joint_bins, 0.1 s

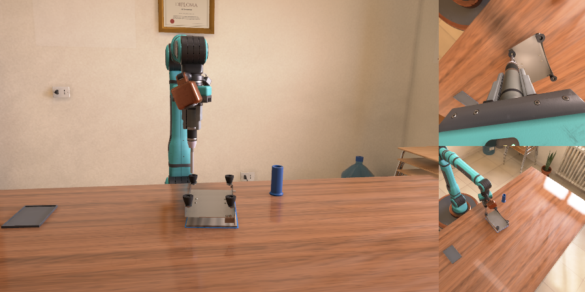R joints 26 -12 106 0 85 26, 490 -210 249, 0 0 -100, 79 61 0, 30. Base. Camera 1427 -802 418, -78 58 -21, 59 80 2

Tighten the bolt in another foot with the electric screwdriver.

127 127 129 128 128 129 47 128 128 128
